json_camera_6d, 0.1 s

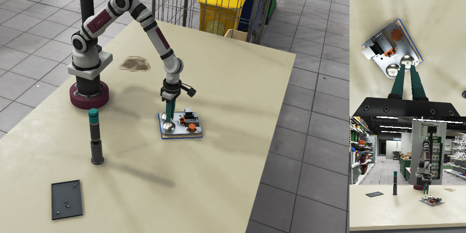R -20 2 1534, -6 76 64, -49 54 -69, 14. Camera 1820, 7 -76 -64
{"arm": {"position": [-0.020, 0.002, 1.534], "rotation": [0.870, 0.357, -0.340, -0.489, 0.536, -0.688], "gripper": 0.014}}

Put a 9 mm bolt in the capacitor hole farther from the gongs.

{"arm": {"position": [-0.024, -0.016, 1.506], "rotation": [0.898, 0.330, -0.292, -0.435, 0.550, -0.713], "gripper": 0.014}}
